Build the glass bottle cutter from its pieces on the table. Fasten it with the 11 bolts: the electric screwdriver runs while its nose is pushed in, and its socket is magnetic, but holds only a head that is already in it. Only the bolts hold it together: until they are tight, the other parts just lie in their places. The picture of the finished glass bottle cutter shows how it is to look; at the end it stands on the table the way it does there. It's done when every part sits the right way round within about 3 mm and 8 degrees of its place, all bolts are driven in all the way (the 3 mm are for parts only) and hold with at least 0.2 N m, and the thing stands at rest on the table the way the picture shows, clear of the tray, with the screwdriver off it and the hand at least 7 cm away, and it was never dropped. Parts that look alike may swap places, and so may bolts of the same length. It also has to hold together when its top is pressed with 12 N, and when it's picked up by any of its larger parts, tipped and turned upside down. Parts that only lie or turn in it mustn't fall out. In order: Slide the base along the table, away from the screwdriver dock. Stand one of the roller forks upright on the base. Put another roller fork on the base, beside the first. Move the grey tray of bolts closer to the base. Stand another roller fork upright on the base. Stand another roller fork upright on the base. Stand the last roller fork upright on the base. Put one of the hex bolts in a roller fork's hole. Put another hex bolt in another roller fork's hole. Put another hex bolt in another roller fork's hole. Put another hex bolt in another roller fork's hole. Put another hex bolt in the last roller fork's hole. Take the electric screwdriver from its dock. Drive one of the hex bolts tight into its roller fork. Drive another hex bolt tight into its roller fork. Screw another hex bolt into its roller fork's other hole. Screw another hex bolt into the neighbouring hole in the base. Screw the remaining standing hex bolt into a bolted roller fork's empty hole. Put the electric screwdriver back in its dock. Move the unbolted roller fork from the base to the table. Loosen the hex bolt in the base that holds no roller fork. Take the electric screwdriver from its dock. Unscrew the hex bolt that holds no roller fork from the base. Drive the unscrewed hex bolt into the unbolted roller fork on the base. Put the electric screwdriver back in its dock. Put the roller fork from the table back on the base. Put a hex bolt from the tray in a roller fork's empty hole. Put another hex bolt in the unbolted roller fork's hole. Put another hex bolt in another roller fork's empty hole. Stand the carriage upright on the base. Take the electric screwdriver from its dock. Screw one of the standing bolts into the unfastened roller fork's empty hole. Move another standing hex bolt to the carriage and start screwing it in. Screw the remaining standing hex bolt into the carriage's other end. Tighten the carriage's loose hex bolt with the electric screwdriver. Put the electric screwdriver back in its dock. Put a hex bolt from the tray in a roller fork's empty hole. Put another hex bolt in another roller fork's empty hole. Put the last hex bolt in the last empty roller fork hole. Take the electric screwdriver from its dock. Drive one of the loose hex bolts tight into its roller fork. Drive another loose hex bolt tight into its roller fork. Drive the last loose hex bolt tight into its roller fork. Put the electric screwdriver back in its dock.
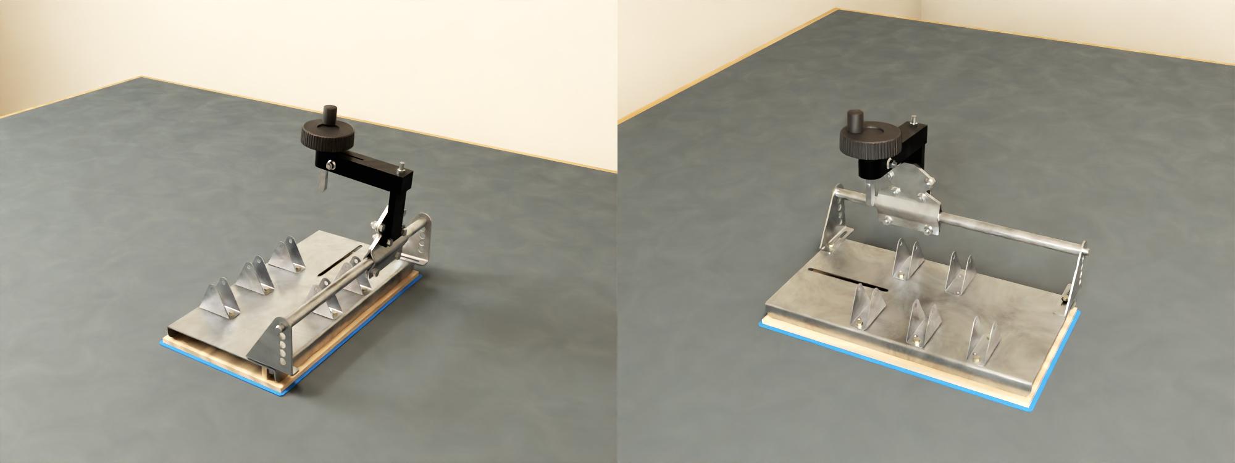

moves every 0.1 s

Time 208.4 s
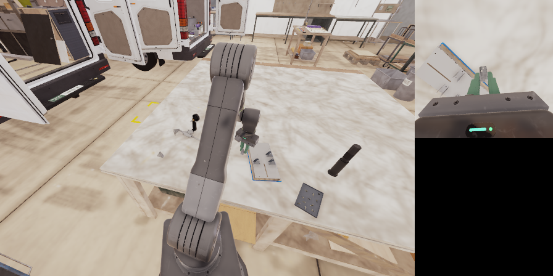C544 R553664397500600500422500562016e519534350

R527499506500538500500
R528500507501538500500
R528500507501537500500
R524503506500533499500
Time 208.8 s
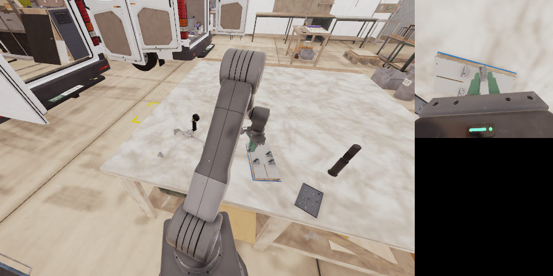C544 R564664400500600500467500595016e525538352

R519508504500527499500
R511512502501518500500
R505514500501510500500
R501512499
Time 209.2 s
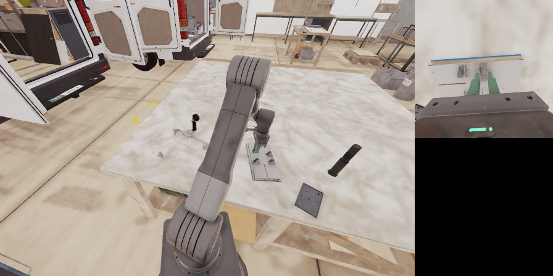C544 R572669402500600500503500600016e530543355

R499509499
R499504499500500500500
R499501499
hold
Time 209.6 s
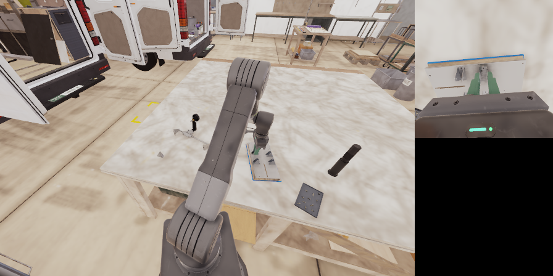C544 R572672402500600500504500600016e530544356

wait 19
R500501499
R500503498
R500505498
R499506498
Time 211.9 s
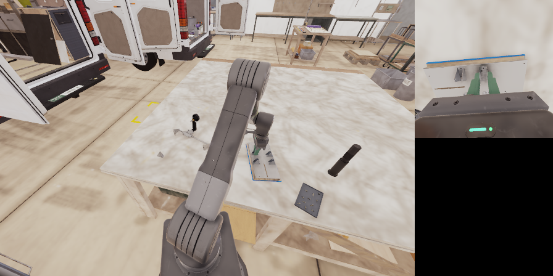C544 R572673402500600500504500600016e531545356

R499505499
R499503499
R499502500
hold
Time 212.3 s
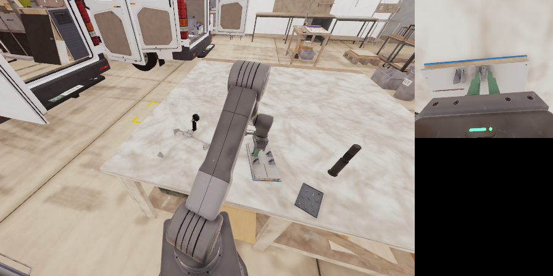C544 R572676402500600500503500600016e531546357

hold
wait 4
R500500499500500500515
R500500499500500500512
hold
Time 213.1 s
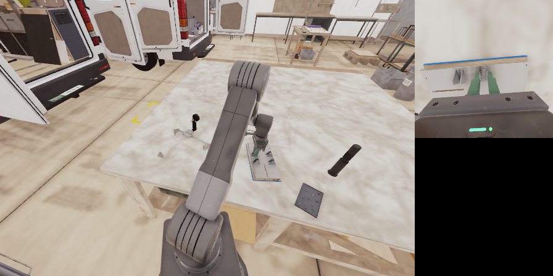C544 R572676402500600500504500600018e531546357

hold
R499498499
R499495498
R500492498
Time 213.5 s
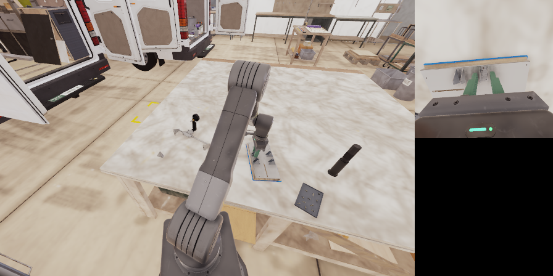C544 R572676402500600500504500600028e531546357

R500487499
R499484501
R498485500
R499490499
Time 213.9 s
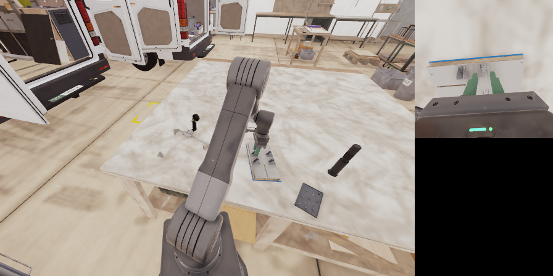C544 R572670402500600500504500600028e530543355

R500494499
hold
hold
hold
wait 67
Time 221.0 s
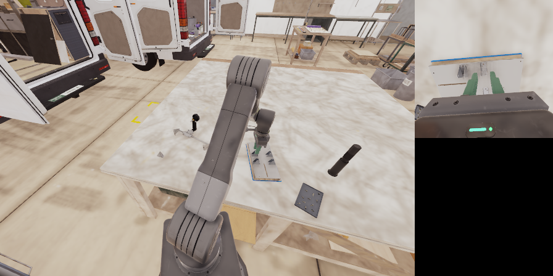C544 R572669402500600500504500600028e530542354

R497497499500499500500
R495495499500498500506
R487492500500493502500
R476489500500487505500
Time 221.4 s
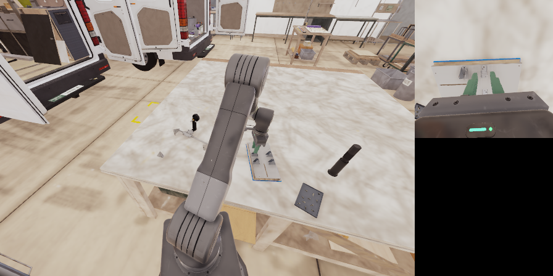C544 R569667402499600500499500600028e528541354

R463489501499480507500
R453491500498474508500
R447492499498471509500
R445490498497471509500
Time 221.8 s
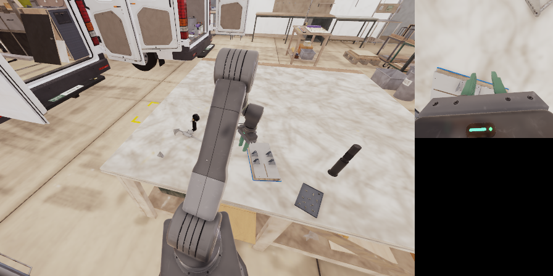C544 R551663402489599495464500593034e521538353

R446490499495471509500
R447492500494471509500
R447494499494470508500
R447495496493470507500
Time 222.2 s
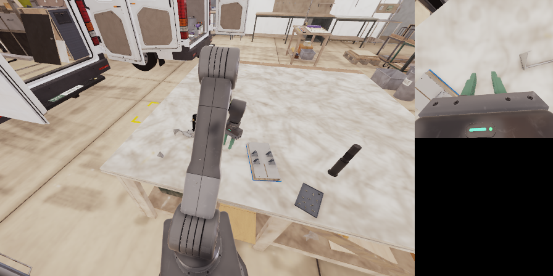C544 R526660402482596478424501565034e510537355

R446498495492471506500
R446501497491471505500
R447501498491471504500
R449498499491471504500
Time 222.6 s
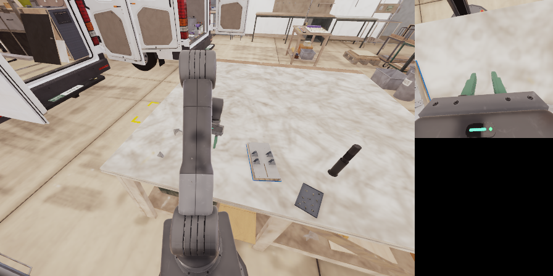C544 R503660401490591459404501527034e496540360

R451497498490471503500
R452496498490470501500
R451497498490470500500
R451498498491471499500
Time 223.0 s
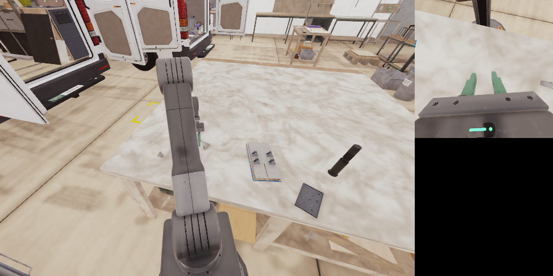C543 R484660402510584446401501483034e480547366

R452502499491471498500
R453505500491471497500
R454507501491471496500
R454508501492470495500
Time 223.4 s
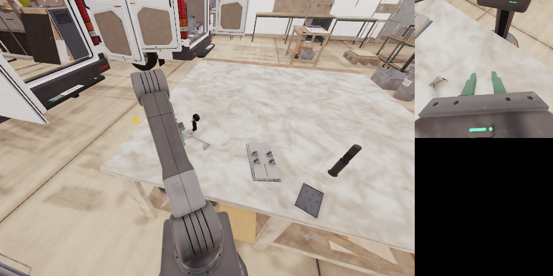C543 R467662403534576445415501448034e460556367

R454508501492470494500
R453507501493471493500
R454508502494471493500
R457511504495472493500
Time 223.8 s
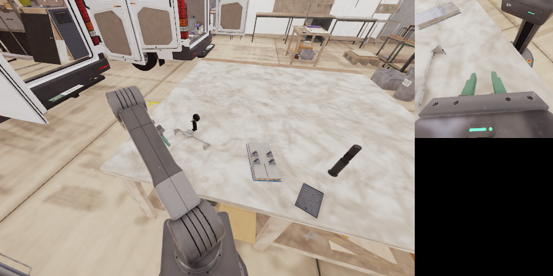C543 R444666404566564462450500413034e439569363

R465513505497477494500
R475514504498483495500
R486512502499490497500
R494509501
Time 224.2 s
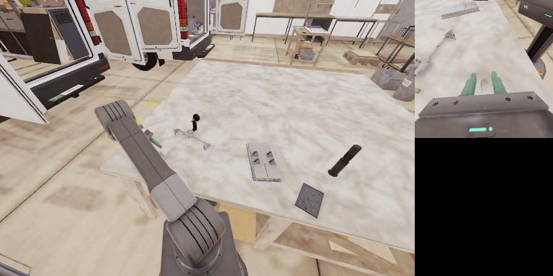C543 R434672406577559476470500405034e427580359

R499504501500499500500
hold
hold
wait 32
R501500500
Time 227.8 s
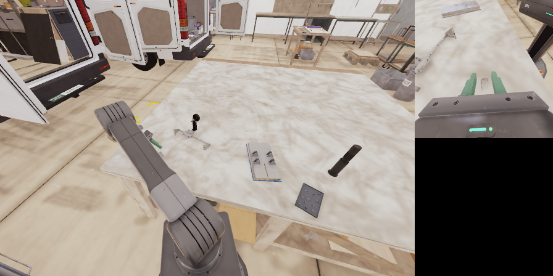C543 R434673406577559476470500405034e427581359

R501502500
R500506500
R500510500
R500512500
